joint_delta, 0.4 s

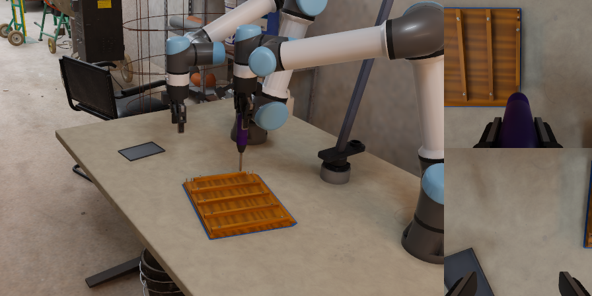R joints -12 -15 133 118 90 3, 421 -359 910, 0 0 -100, 26 97 0, 84. L joints 56 18 88 106 90 41, 293 -159 975, 0 0 -100, -26 -97 0, 36. Camera 1157 989 1547, -51 -75 -43, -83 55 4

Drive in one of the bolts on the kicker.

R500500500500501500500 L500501507509502500490
